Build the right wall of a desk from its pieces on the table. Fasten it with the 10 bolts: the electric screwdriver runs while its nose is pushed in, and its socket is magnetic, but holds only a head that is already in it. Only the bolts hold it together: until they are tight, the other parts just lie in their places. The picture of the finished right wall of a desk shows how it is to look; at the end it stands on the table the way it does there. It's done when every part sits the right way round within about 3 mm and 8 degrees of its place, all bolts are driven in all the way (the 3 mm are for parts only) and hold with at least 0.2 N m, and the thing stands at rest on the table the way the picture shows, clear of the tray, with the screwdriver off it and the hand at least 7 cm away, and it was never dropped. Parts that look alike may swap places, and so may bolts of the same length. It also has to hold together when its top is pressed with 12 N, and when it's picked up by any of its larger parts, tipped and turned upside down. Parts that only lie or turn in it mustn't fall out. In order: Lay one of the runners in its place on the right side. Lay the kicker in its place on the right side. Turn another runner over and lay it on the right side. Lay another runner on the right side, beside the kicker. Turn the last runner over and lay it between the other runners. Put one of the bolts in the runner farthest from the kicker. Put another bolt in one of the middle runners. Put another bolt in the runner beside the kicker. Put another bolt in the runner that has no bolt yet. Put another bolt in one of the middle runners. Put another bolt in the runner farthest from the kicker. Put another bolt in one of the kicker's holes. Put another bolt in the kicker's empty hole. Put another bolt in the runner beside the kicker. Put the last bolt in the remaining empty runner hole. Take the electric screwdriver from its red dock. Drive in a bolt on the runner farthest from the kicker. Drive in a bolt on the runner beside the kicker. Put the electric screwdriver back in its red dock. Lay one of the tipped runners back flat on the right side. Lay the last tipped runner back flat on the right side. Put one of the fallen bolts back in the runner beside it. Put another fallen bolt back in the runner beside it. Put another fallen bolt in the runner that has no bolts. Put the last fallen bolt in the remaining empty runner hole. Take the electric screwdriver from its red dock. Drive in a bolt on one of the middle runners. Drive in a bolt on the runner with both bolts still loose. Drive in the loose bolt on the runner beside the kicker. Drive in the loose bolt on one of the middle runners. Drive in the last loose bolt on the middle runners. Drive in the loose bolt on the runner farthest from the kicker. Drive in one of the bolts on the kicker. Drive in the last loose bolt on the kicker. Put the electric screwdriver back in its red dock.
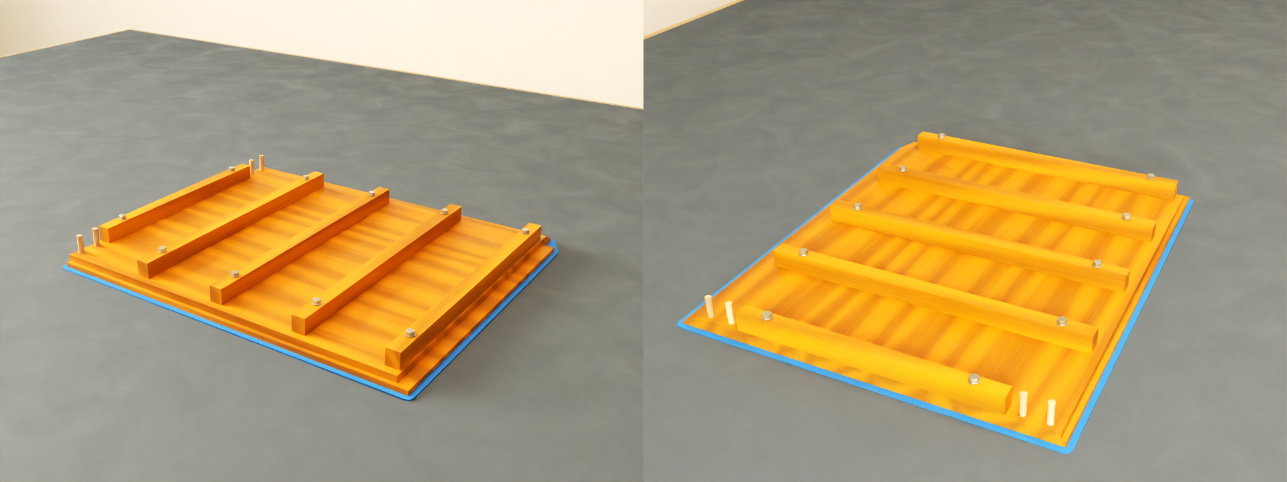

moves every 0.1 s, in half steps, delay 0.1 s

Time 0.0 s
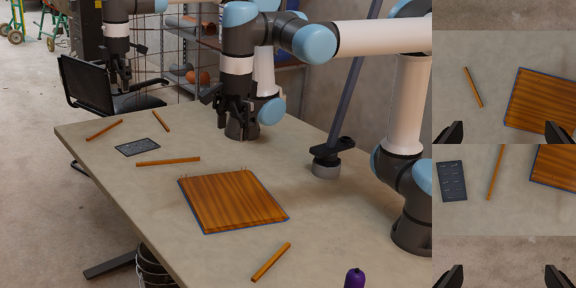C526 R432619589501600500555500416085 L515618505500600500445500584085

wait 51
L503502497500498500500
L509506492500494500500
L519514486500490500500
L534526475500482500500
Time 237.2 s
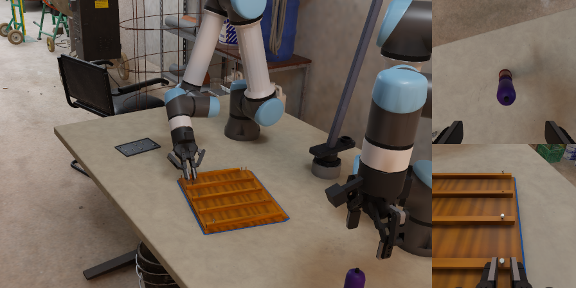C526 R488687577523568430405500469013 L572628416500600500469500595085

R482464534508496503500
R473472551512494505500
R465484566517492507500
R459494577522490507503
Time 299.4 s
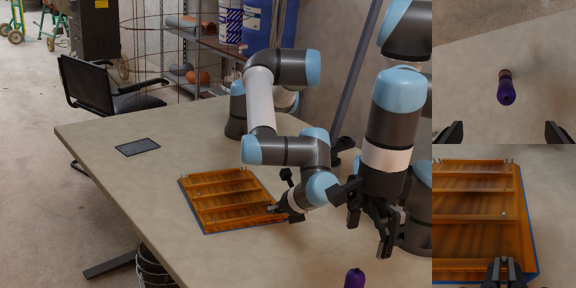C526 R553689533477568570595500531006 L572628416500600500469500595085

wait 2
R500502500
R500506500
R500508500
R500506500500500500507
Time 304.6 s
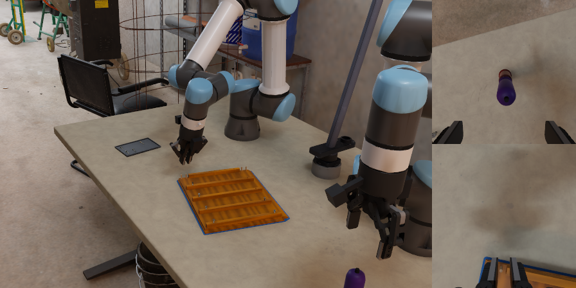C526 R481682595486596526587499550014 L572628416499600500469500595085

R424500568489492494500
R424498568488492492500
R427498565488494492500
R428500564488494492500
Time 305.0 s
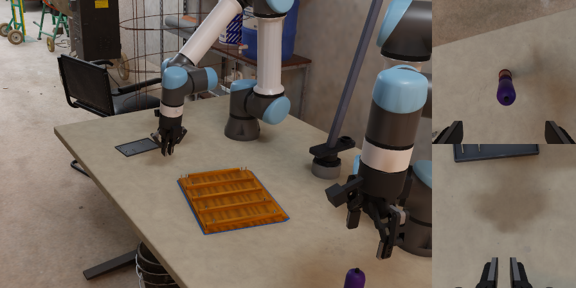C526 R464682610491598516584499554014 L572628416499600500469500595085

R425500564489494494500
R425500564489494494500
R427500562488494492500
R436504557491496492500
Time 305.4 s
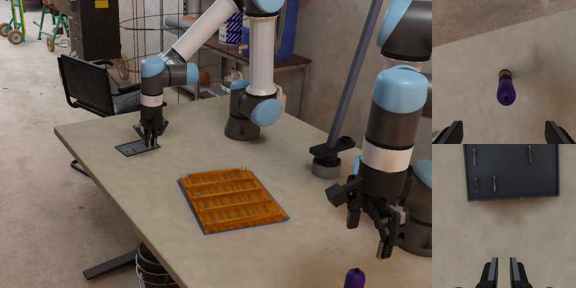C526 R449682624496600506581500558014 L572628416499600500469500595085

R446512548493496495500
R464516532495498497500
R481518517
R493512507
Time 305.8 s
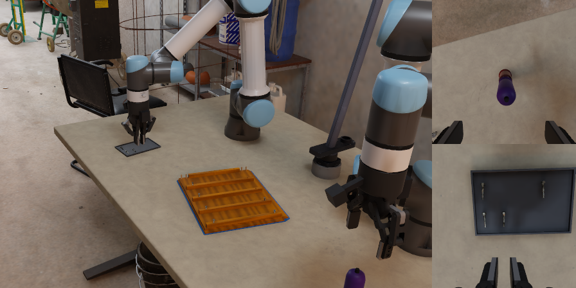C526 R439684633501600500580500560014 L572628416499600500469500595085

hold
hold
hold
hold
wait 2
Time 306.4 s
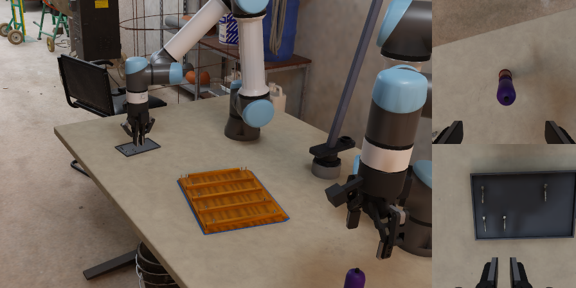C526 R438685633500600500580500560014 L572628416500600500469500595085

R500502500
hold
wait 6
R500500500499500499500
R497502503495498497500
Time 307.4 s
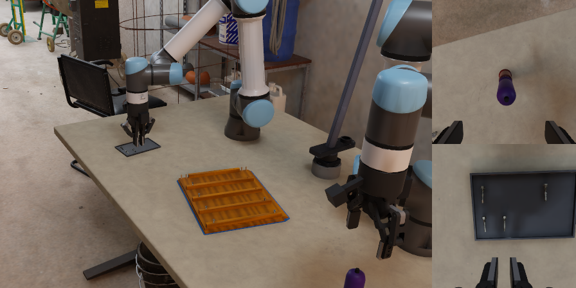C526 R438686633500600500580500560014 L572628416500600500469500595085

R494504508491498492500
R492508512484500488500
R488512516477500483500
R488516519473498479500
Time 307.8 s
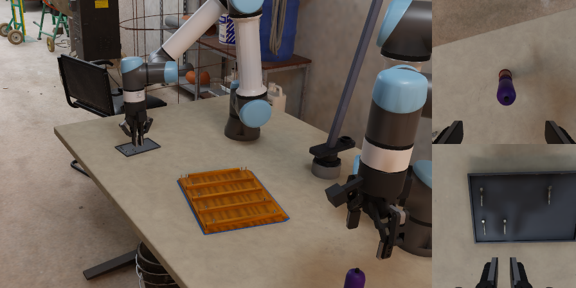C526 R437687635507599491580500560014 L572628416499600500469500595085

R486514520473498479500
R486512518473500479500
R486512518472500477500
R485512519472500477500
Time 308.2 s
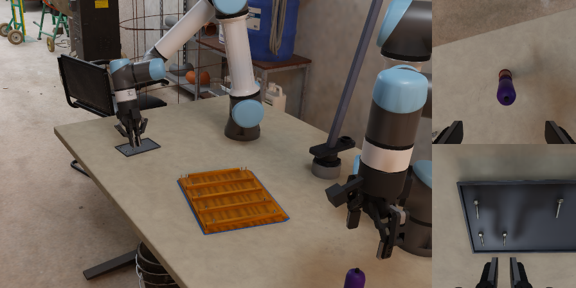C526 R434690639523593471579500561014 L572628416499600500469500595085

R486512518474498480500
R491514514478498485500
R492514509482500486500
R494514505489500491500
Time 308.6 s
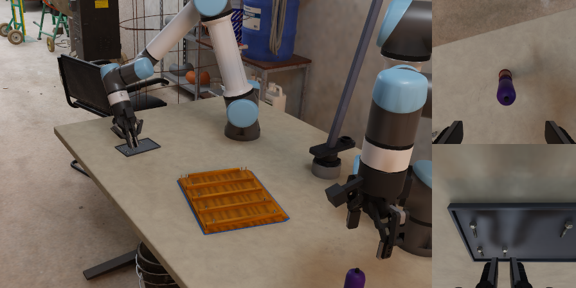C526 R431692642535582455579501562014 L572628416499600500469500595085

R498512504
R500508500
R500506500
hold
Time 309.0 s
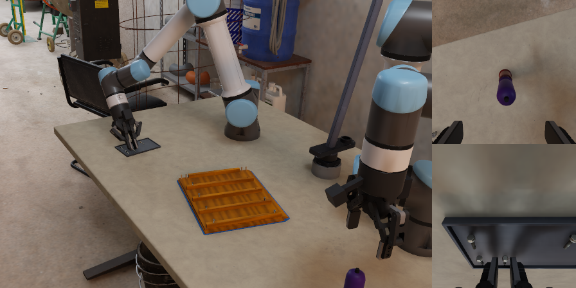C526 R431695643537580452579500562014 L572628416500600500469500595085

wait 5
R500502500500500500493
R500502500500500500493
R500504500500500500494
hold
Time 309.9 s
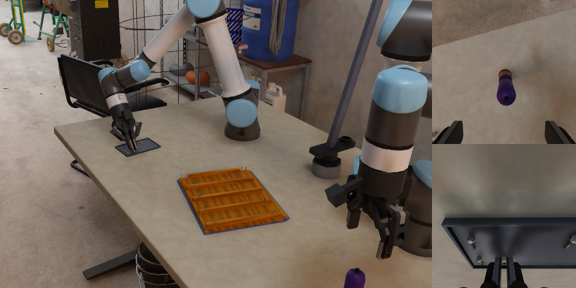C526 R431695643537579452579500562006 L572628416500600500469500595085

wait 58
R500502500
R500496500
R500488500
R501472499501500501500
R504458496504500502500
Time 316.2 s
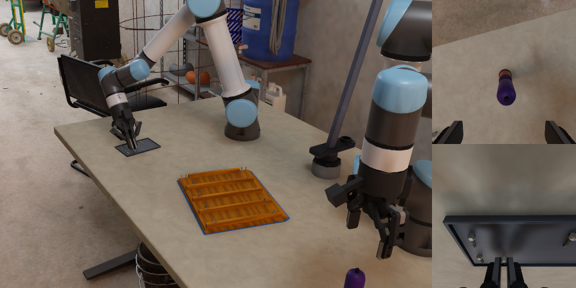C526 R431693643537580452579500561007 L572628416500600500469500595085

R512456489507502505500
R522460480511504509500
R533470468519506515500
R544480459524506518500
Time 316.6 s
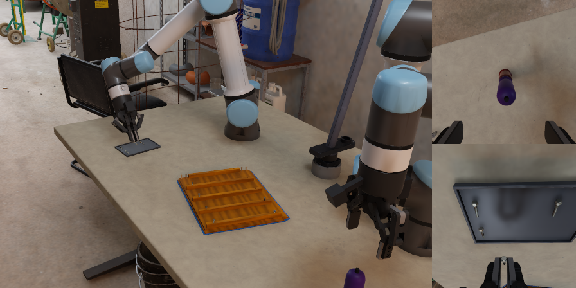C526 R434685641533583456580500560007 L572628416500600500469500595085

R549488456529508520500
R552490456530508522500
R554490455530508522500
R554490452530510519500
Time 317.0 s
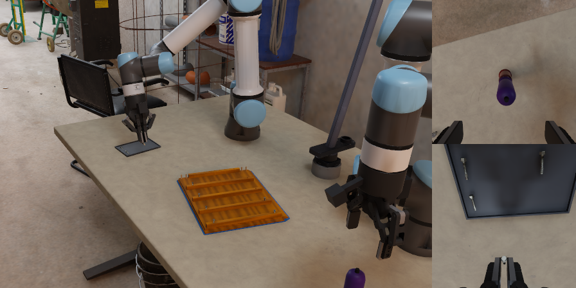C526 R444681631518595473583500556007 L572628416500600500469500595085

R554490452531510520500
R554492455530508519500
R554492455530508519500
R552494454532508517500
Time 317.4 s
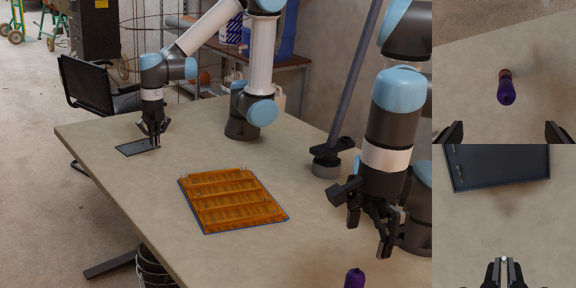C526 R455679621503600495587500550007 L572628416500600500469500595085

R552492454532508517500
R554488452533508516500
R552488454532508515500
R552490454532508515500
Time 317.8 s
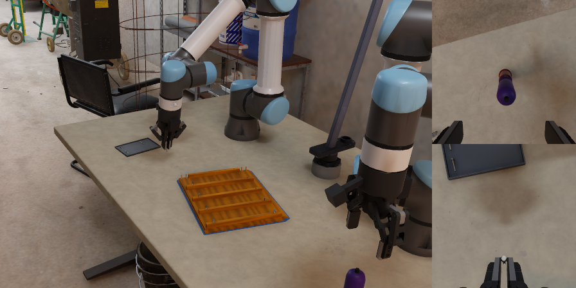C526 R467677611490597520590500544007 L572628416500600500469500595085

R552490454532508515500
R551488452533510513500
R554488452535510512500
R554492455533508510500
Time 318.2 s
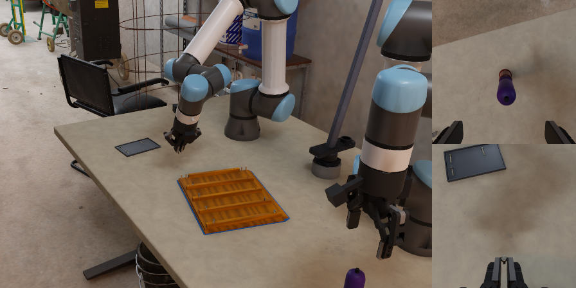C526 R478675601481588544592501539007 L572628416500600500469500595085

R549498456531508510500
R543504462529508509500
R531514472522508507500
R521522481515506502500
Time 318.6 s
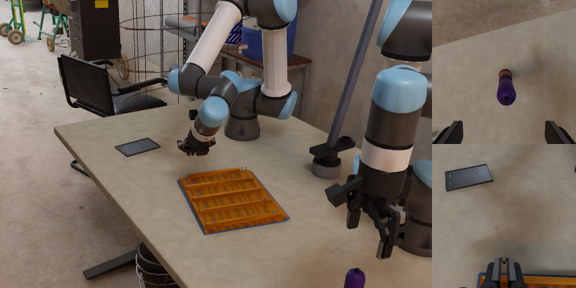C526 R489674591477573564594501534007 L572628416500600500469500595085

R509522492
R503518497
R501512501500500500500
hold
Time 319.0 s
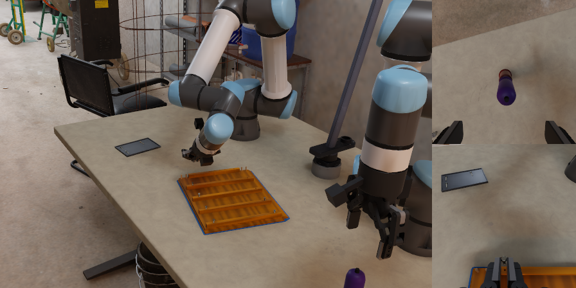C526 R492678589477568570595500531007 L572628416500600500469500595085

hold
hold
hold
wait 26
R500506500
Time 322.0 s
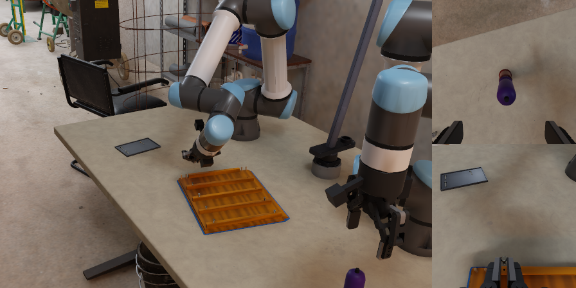C526 R492678589477568570595500532007 L572628416500600500469500595085

R500516500
R499528501
R499534501
R500534500
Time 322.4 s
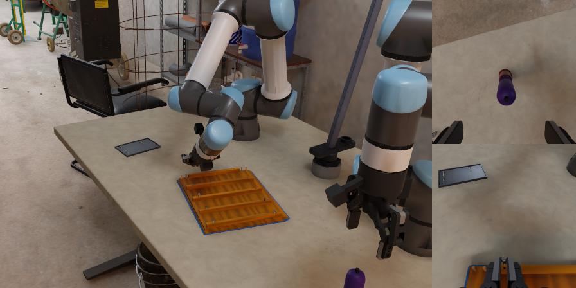C526 R492683589477568570595500531007 L572628416500600500469500595085

R500530500
R501522501
R501512501
R500506500
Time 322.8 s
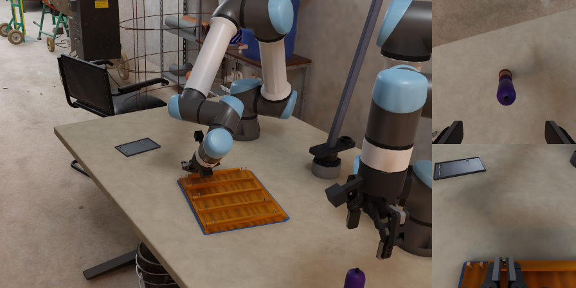C526 R492688589477568570595500531007 L572628416500600500469500595085

R500504500
hold
hold
hold
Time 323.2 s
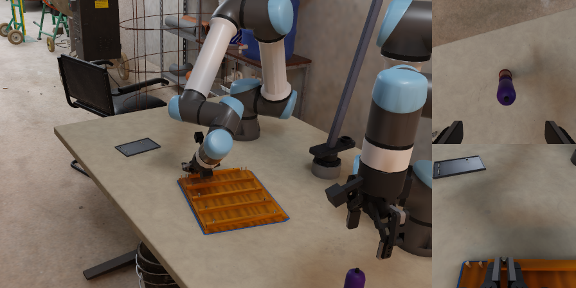C526 R492689589477568570595500532007 L572628416500600500469500595085

hold
hold
hold
R500502500
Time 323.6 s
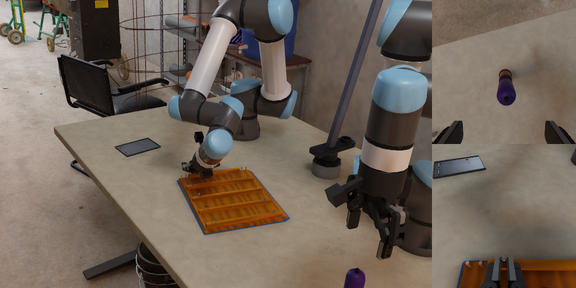C526 R492689589477568570595500532007 L572628416500600500469500595085

R500506500
R500508500
R500508500
R500506500500500500506
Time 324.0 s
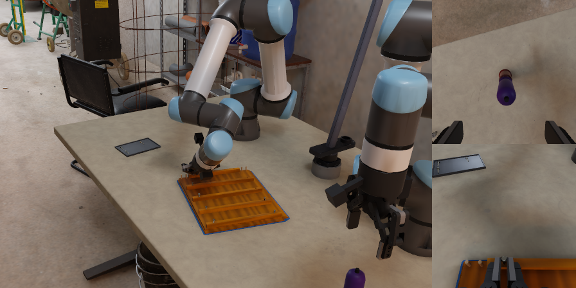C526 R492690589477568570595500532007 L572628416500600500469500595085

hold
hold
hold
hold
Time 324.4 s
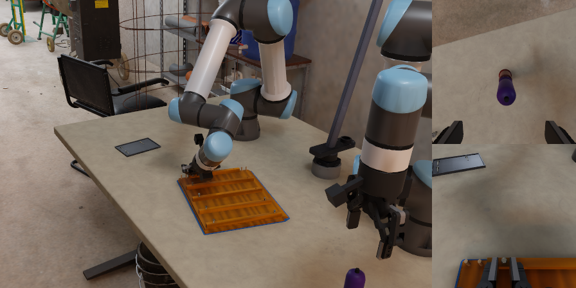C526 R492691589477568570595500532013 L572628416500600500469500595085

hold
hold
hold
hold
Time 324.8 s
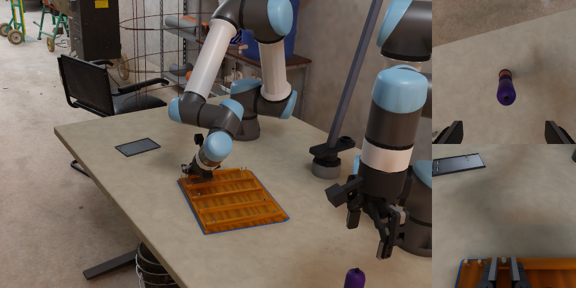C526 R492691589477568570595500532013 L572628416500600500469500595085

hold
hold
hold
hold
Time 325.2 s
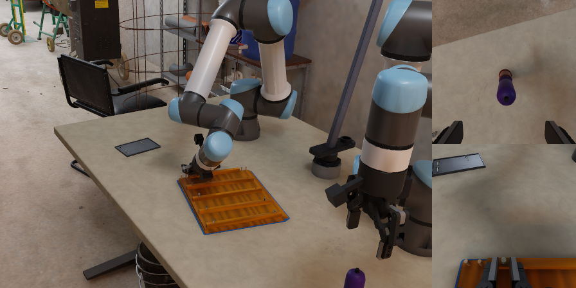C526 R492691589477568570595500532013 L572628416500600500469500595085

hold
hold
hold
hold
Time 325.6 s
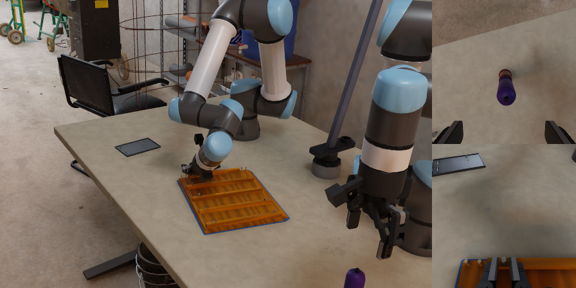C526 R492691589477568570595500532013 L572628416500600500469500595085

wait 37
R500498500
R499492499
R500484497
R499474496
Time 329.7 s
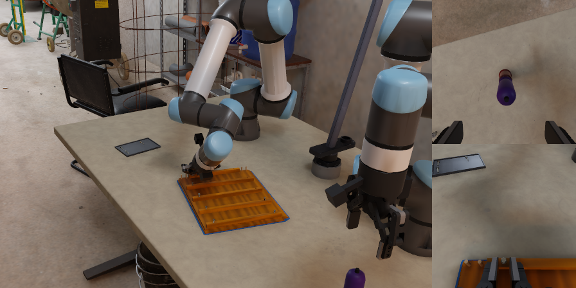C526 R492690589477568570595500532013 L572628416500600500469500595085

R496466498497500500500
R481464509493498498500
R466470522489496497500
R450480537483494493500
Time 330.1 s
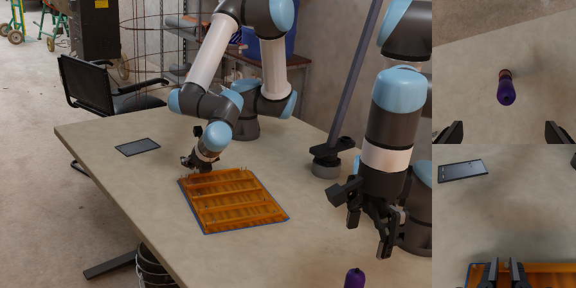C526 R490683589477570568595500532013 L572628416500600500469500595085

R435492547479492492500
R426498552476490492500
R423502555475490490503
R423502555475490490500
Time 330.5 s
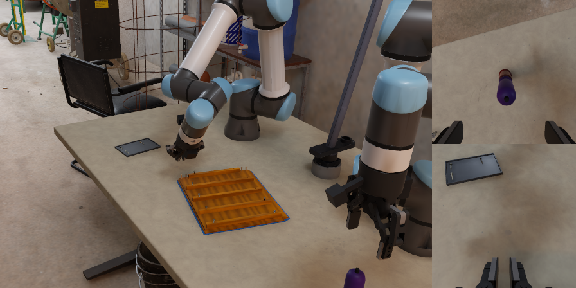C526 R477681599478580555593500537013 L572629416499600500469500595085

R426502555475490490495
R424502556475488490500
R420500558474488489500
R422500556475490487500
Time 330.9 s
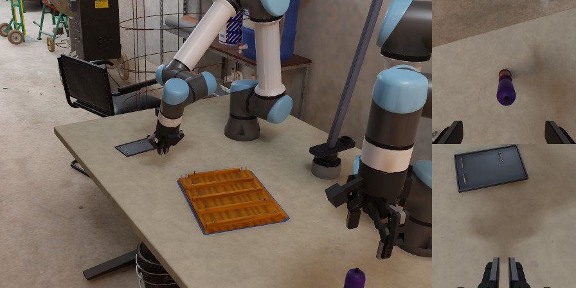C526 R460682611482591538590499544011 L572628416499600500469500595085

R424500556477490489500
R424500556477490489500
R423500558478490487500
R426502555478492487503
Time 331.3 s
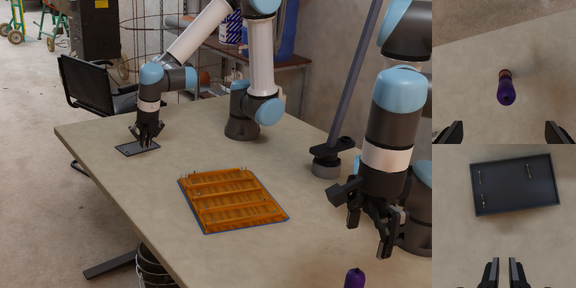C526 R444682623489598519586500551011 L572628416499600500469500595085

R432506553479492489500
R444510542484492491495
R457516530488494492500
R476514516493498495500
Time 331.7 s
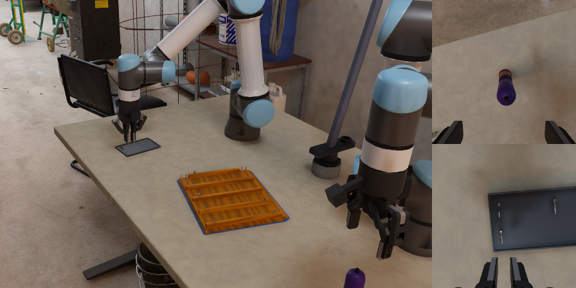C526 R429683634498600503583500556014 L572628416499600500469500595085

R491512508
hold
hold
R500500500
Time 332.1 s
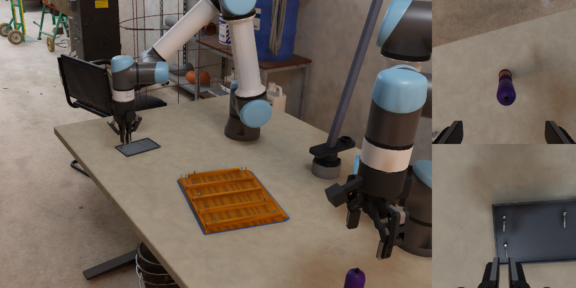C526 R426686637500600500582500557010 L572628416500600500469500595085

hold
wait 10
R499500501499500499500
R497502503495500497500
R497504505492500494500
